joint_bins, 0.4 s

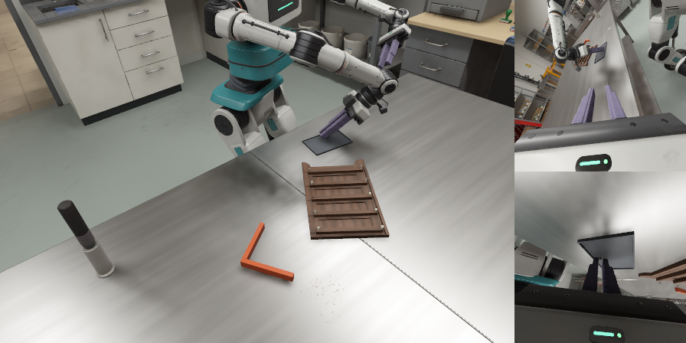R joints 81 1 -121 53 -65 104 15, 382 -146 22, -59 -40 -69, 56 -83 0, 10. L joints 31 70 -46 82 -36 73 -141, 439 282 124, 10 -91 -41, -77 19 -61, 27. Torso joints 340. Base. Camera 798 -1084 703, -48 61 -64, 82 56 -8

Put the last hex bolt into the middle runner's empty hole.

136 132 125 139 134 125 131 0 128 128 128 128 128 128 128 54 129 128 128 128
